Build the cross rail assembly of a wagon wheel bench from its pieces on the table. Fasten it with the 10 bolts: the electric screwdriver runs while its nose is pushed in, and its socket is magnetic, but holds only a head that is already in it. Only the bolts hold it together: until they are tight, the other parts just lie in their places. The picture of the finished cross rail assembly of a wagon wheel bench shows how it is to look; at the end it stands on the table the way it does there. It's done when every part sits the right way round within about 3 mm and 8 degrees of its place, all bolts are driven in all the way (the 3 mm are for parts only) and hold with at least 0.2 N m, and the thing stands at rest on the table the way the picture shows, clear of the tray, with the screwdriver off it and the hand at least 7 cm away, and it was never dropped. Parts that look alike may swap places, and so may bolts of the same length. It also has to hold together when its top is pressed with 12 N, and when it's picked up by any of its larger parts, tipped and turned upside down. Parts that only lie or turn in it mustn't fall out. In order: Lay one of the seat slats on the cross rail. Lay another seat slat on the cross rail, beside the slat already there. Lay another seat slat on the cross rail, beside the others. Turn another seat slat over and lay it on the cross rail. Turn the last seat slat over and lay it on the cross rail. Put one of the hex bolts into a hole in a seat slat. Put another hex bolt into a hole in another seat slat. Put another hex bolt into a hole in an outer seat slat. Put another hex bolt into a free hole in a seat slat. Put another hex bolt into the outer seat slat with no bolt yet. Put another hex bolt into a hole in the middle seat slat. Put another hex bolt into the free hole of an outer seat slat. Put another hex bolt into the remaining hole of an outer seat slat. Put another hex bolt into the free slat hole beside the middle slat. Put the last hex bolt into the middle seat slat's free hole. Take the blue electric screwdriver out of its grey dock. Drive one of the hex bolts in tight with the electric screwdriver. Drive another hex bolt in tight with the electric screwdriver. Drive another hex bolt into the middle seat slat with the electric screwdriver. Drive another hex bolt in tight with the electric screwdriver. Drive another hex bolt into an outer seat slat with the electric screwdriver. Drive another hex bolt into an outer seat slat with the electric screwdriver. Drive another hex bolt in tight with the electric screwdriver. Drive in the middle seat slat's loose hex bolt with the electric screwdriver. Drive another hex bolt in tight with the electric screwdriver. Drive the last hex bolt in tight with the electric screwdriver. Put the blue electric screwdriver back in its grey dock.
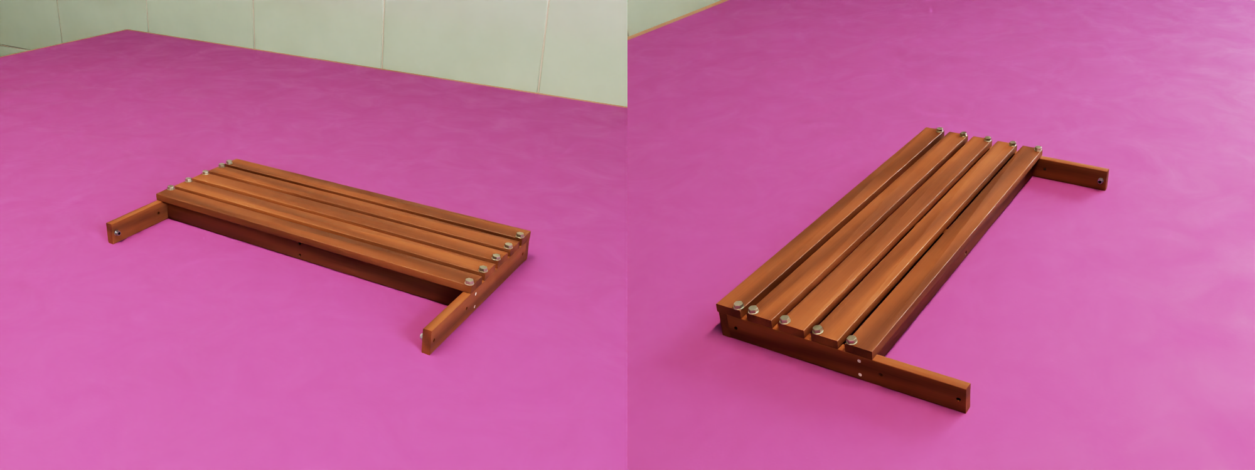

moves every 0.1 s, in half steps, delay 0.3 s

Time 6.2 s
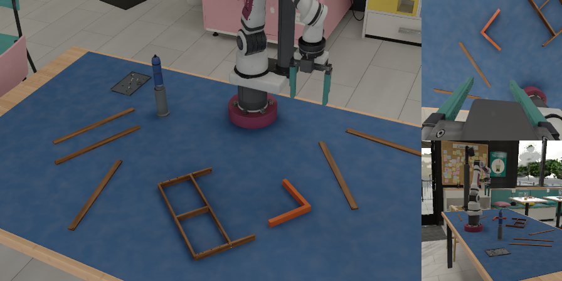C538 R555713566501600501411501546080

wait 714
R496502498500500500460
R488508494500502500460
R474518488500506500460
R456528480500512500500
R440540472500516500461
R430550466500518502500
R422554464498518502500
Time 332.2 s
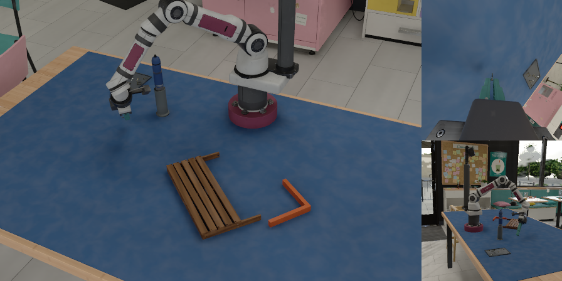C538 R414770633488581557466442575006

R534498406526438490500
R538496406528438490500
R540496406528440492500
R542496406528440492500
R544496406528438494500
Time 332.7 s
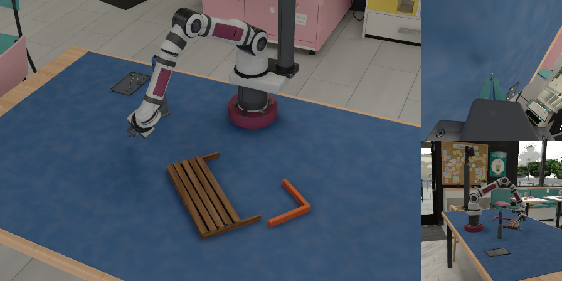C538 R424769605458567562428435522006

R546498404530438496500
R550498406530438498500
R552496406530438500500
R556496406530440502500
R560496406528440504500
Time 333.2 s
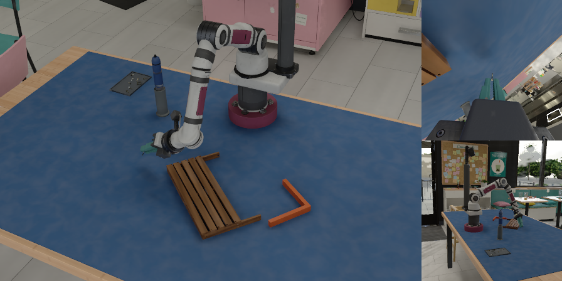C538 R436767580429553546430440461006

R562496408528438506500
R564496410528438506500
R568496410528440508500
R572496410528440510500
R574496408526438512500
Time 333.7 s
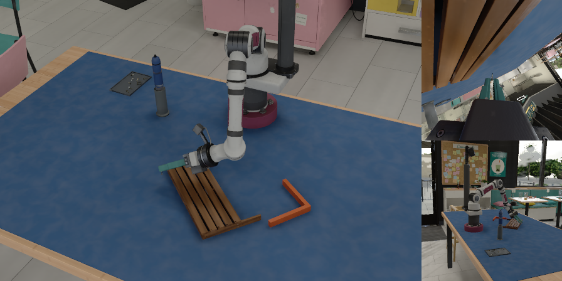C538 R451766558411542517463453420006

R576498410524440514500
R578498412524440516500
R580498414522438516500
R582498416520440516500
R580498422518442518500
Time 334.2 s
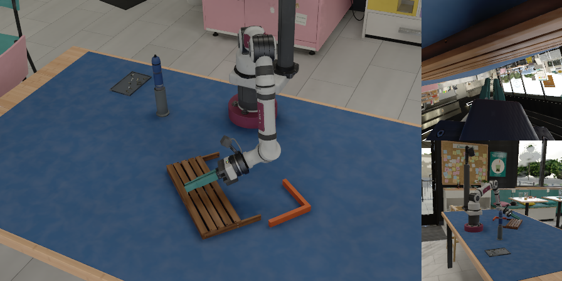C538 R473765532409531471522477405006

R570502432516448518500
R554512448512460514500
R534518466508474508500
R514518484504486502500
R502514494
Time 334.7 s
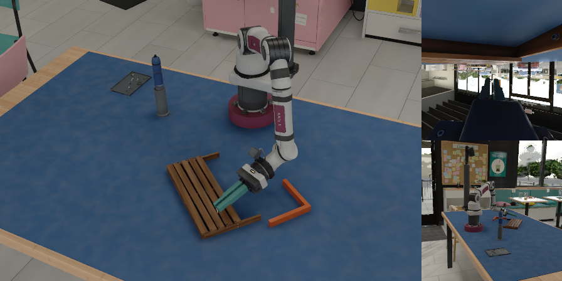C538 R491765515426526439563497422006

hold
R498502500500500500500
hold
hold
hold
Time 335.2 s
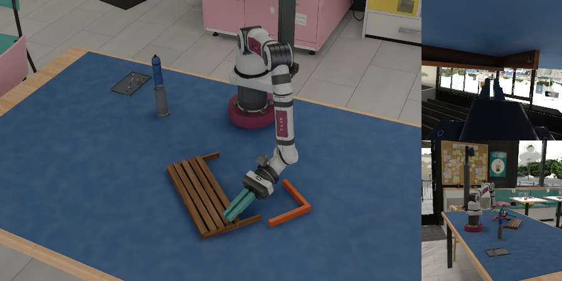C538 R494768511431526433570500428006

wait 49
R500504500500502500500
R500508502500502498500
R500510500
R500510500
R500510500
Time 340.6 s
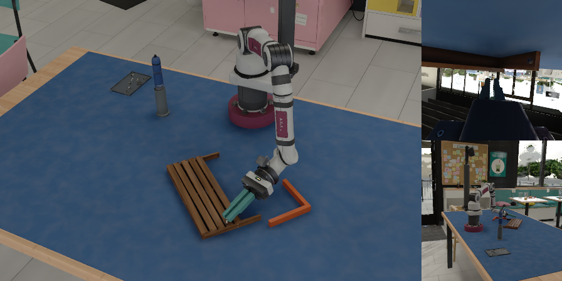C538 R494769511430526433569500428006

R500508500
R500508500502500498500
R500506500
R500504500
hold
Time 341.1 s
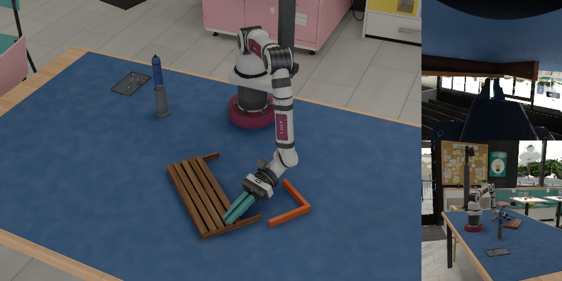C538 R494771511431527434569500428006

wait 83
R500500500500500500515
R500500500500500500509
hold
hold
hold
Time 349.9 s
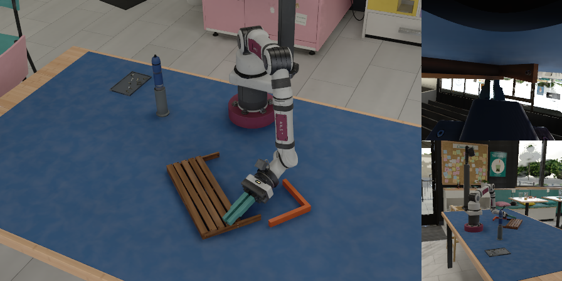C538 R494772511431527433569500428016

hold
R500498500
R500490502
R500480502
R498472506500504500500
R490468512498510498500
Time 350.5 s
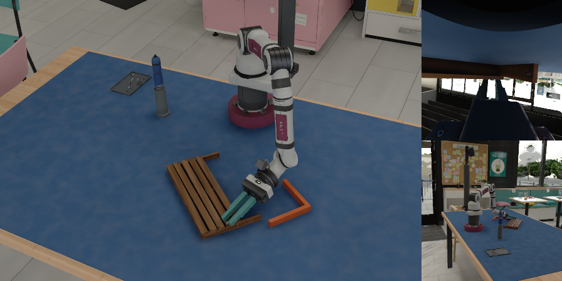C538 R494771511431528433569499428015

R476476532496522492500
R462488554492536488500
R446494576490548486500
R434498592486558484500
R430500598484564482500
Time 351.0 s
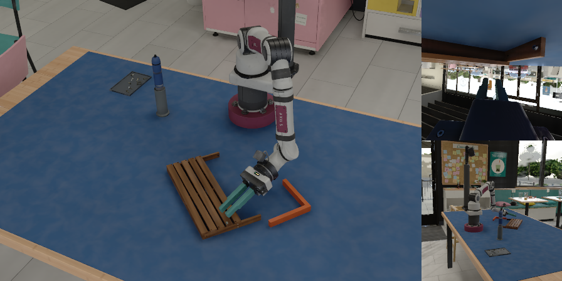C538 R489765518423530444557494418015

R432502600484564482500
R432502600482564484500
R434502598480564486500
R434502598480564486500
R434502596478564488500
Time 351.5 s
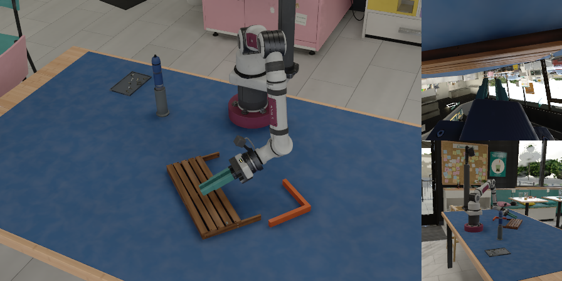C538 R474765541409537480512477403015

R434504596478564490500
R438504596478562490500
R438502596476562492500
R438502594476562494500
R438504594476562496500
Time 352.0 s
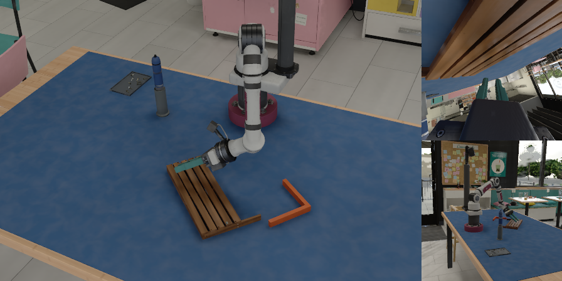C538 R455766568417550526451460423015

R438502592476560496500
R440502590474560498500
R440504590474560500500
R442506590474560502500
R444506588476560504500
